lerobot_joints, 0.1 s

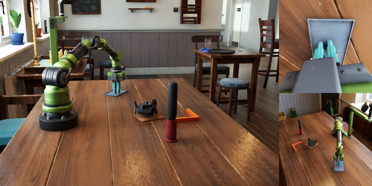R joints -58 61 4 55 -25 76 152, 283 500 15, 0 0 -100, -94 35 0, 12. Camera 201 -1313 489, 12 96 -26, 99 -12 0
{"j1.pos": -58.5, "j2.pos": 60.6, "j3.pos": 4.4, "j4.pos": 55.4, "j5.pos": -25.5, "j6.pos": 75.5, "j7.pos": 151.9, "grip.pos": 13}

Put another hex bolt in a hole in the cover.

{"j1.pos": -58.5, "j2.pos": 60.6, "j3.pos": 4.4, "j4.pos": 55.4, "j5.pos": -25.5, "j6.pos": 75.5, "j7.pos": 151.9, "grip.pos": 9}
